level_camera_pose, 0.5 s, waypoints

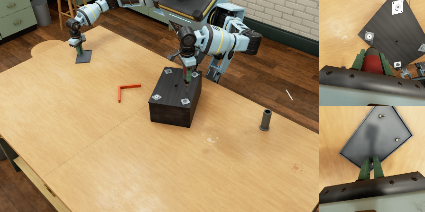R -606 1193 1908, 0 100 0, -50 0 -87, 11. L 75 930 1238, 0 100 0, -27 0 96, 36. Base. Camera 1210, -4 67 74, 100 6 0
R348798727500600500450500413011 L519733559500600500473500596036 B500500500

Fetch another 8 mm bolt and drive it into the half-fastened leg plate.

R348799727500600500451500413000 L519733559501600500473500596001
